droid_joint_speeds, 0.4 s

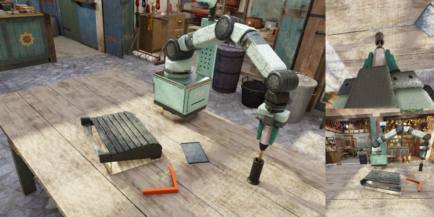R joints -80 58 -14 59 13 64 62, 180 580 210, 0 0 -100, 8 -100 0, 35. Camera 998 838 713, -63 -62 -47, -71 70 5

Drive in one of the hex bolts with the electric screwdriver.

[0.01, -0.16, -0.02, -0.08, -0.03, 0.24, 0.03, 1.00]
